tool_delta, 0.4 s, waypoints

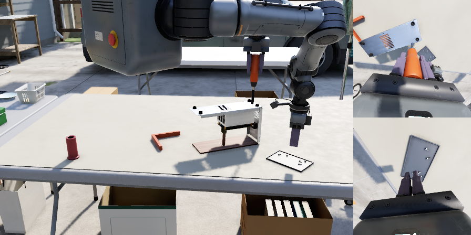R 422 549 1166, -3 100 1, 33 0 94, 9. L 300 316 1343, 0 100 0, 98 0 -19, 35. Base. Camera 642, -1 36 93, 100 2 0

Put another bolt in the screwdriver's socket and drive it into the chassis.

R461502540497469474501 L500500499500500500490 B500500500
